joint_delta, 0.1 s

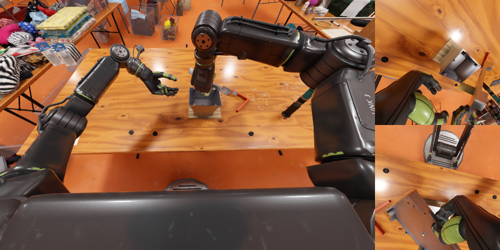R joints 95 24 -87 97 85 -97 -82, 504 -105 251, 66 -34 -67, -60 30 -74, 0, tips 16 45 121, 20 58 125, 4 56 124, -12 53 123, -27 53 109. L joints 62 30 -50 72 109 -87 110, 520 44 234, -26 -97 0, 1 -1 100, 44, tips 15 -18 124, 24 -76 125, 6 -76 125, -10 -40 66, -21 -39 60. Torso joints 408. Base. Head -1 58. Camera 93 -1 602, 52 -1 -85, -2 -100 0

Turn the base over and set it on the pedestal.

R493530503531490518407500t503526485i499479491m500494497r500499500l500500500 L499500500500500501499501t500499500i500500500m500500500r500500499l500500500 B500500500
